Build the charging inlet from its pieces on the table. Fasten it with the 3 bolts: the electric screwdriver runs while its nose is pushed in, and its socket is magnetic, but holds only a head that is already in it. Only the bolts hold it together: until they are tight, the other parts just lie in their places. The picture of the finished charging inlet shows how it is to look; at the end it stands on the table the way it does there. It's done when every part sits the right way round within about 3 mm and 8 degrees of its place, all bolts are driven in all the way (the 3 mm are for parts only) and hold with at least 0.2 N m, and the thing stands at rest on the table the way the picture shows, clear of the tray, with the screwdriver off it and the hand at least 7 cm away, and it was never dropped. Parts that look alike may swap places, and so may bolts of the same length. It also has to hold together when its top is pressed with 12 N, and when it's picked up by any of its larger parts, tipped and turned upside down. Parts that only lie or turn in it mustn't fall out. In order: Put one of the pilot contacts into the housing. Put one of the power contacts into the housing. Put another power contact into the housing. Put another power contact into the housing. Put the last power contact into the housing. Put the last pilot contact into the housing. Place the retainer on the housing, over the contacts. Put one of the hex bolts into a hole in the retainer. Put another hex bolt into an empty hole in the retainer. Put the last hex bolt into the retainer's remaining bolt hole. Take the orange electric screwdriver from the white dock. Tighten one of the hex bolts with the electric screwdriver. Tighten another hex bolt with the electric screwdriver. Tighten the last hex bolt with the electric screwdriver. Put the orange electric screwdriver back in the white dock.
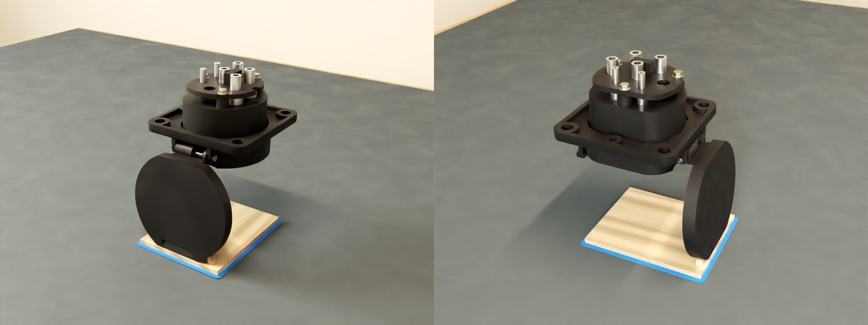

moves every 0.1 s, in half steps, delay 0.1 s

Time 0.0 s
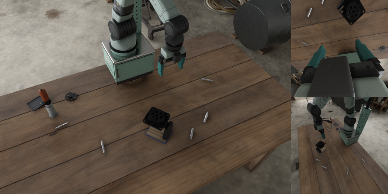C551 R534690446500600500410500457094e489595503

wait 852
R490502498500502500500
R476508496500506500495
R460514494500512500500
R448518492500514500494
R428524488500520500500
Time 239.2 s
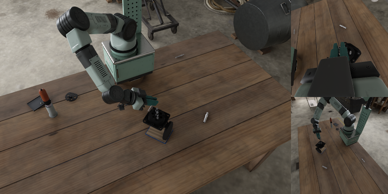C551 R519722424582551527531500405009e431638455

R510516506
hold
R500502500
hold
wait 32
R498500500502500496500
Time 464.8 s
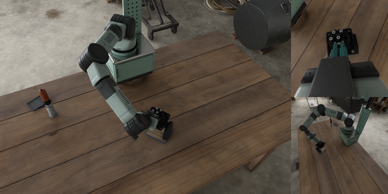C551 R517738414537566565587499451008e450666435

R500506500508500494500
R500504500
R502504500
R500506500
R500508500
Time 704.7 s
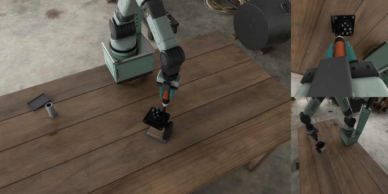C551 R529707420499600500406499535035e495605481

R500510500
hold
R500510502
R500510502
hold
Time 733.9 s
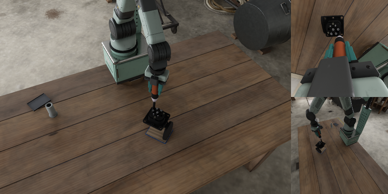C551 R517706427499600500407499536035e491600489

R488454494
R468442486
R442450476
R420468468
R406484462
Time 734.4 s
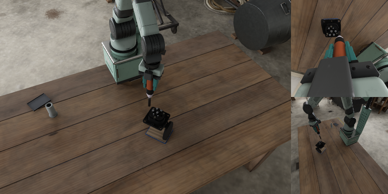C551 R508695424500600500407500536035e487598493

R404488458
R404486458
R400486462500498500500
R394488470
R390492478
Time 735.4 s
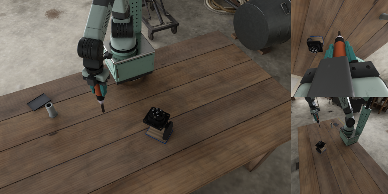C551 R453692413500600500406500535035e473600485

R396506532
R396508536
R394508540
R398510540
R398512540
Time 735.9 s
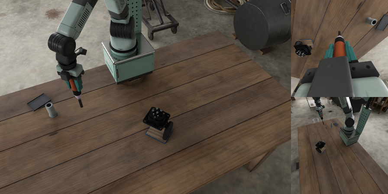C551 R426694422500600500406500535035e465600485

R400514540
R400514542
R404520544
R404522544
R404526546
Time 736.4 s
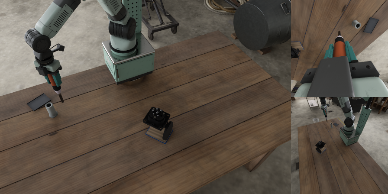C551 R400699433500600500406500535035e454603483

R408524546
R414532542
R422546538
R444562528
R466572518500502500500
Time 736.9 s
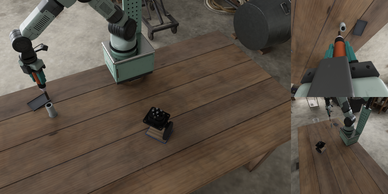C551 R378709444500600500406500535035e441609480

R486576508
R496576502
R502576500
R502576498
R498564498e480532476
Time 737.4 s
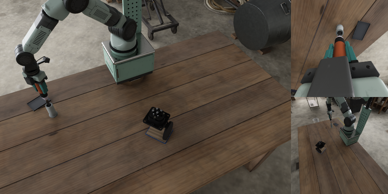C551 R375729445500600500407500536035e432618474

R498552500
R500536500
R500528500
R500522500
R502520500
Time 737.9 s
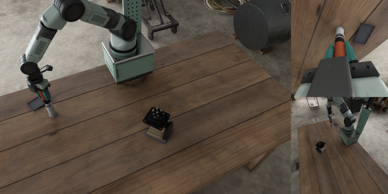C551 R375741445500600500407500536035e427625470

R500512500
hold
hold
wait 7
R502502498498500500516
hold
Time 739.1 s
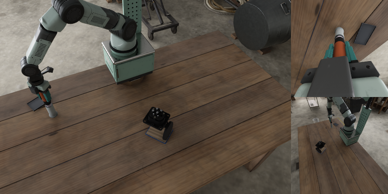C551 R375743446500600500407500536035e426626469

hold
hold
R500496502
R500486502
R500470500500500500503
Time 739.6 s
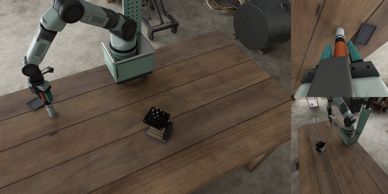C551 R375743445500600500407500536051e426626469

R500450500
R500434500500500500503
R500420500
R500420500500500500503
R500426500
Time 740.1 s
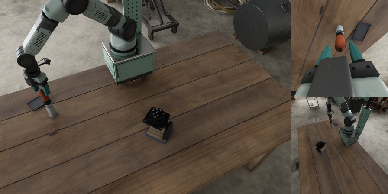C551 R375727445500600499407500536060e431619473

R500442500
R498458500
R500478500
hold
hold
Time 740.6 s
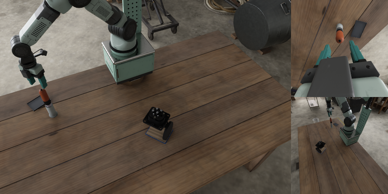C551 R375716445500600499407500536060e436613478

hold
hold
hold
hold
hold
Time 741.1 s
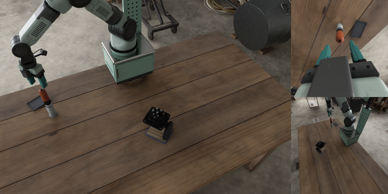C551 R375716445500600499407500536060e436613477

hold
hold
hold
hold
hold
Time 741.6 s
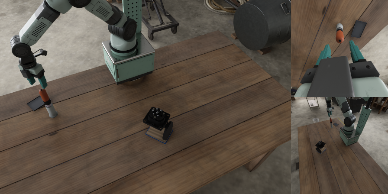C551 R375716445500600499407500536060e436613477

done
